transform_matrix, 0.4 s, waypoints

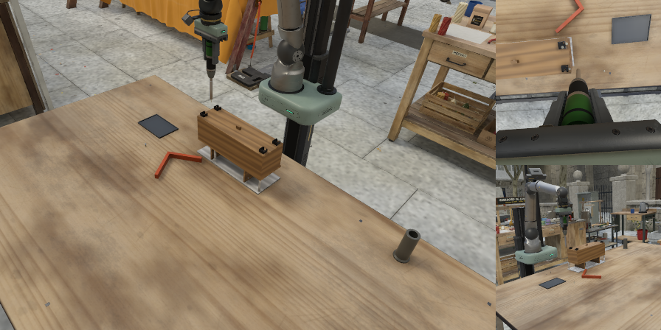R 492 10 1102, 0 0 -100, 2 -100 0, 33. Base. Camera 1249 896 1620, -57 -51 -65, -70 71 6
matrix: 1.000 0.024 -0.002 0.492 0.024 -1.000 -0.003 0.010 -0.002 0.003 -1.000 1.102; gripper: 0.033
base: 0.000 0.000 0.000

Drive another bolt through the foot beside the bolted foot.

matrix: 1.000 0.025 -0.003 0.488 0.025 -1.000 0.000 0.063 -0.003 0.000 -1.000 1.117; gripper: 0.023
